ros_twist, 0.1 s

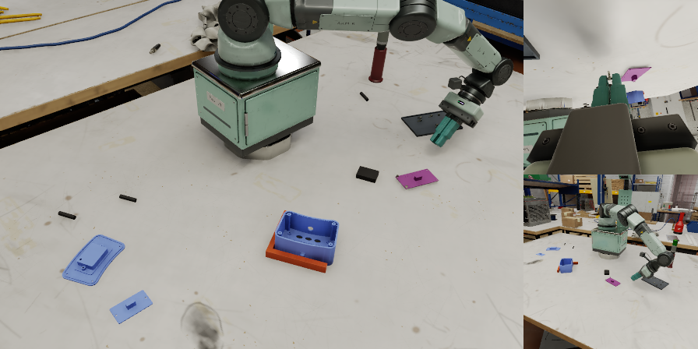R 355 325 51, -5 -68 -73, 100 -6 0, 6. Camera 875 -688 816, -59 48 -65, 63 78 0

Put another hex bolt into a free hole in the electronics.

twist: {linear: {x: 0.069, y: -0.084, z: -0.003}, angular: {x: -0.60, y: -0.02, z: 0.37}}
gripper: {position: 0.003}
